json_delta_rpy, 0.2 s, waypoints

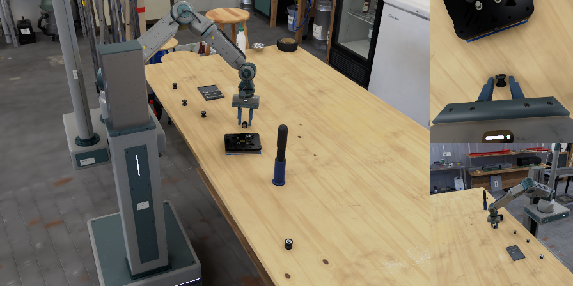R -13 -511 21, -18 11 -98, 53 85 0, 33. Base. Camera -1564 210 1006, 79 -30 -54, -36 -93 -1

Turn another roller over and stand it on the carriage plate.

{"arm": {"position": {"x": -2.6, "y": 1.4, "z": 0.1}, "rotation": {"roll": -5.3, "pitch": -8.1, "yaw": 0.4}}, "base": {"forward": 0.0, "left": -0.1, "turn_left": 0.0}}
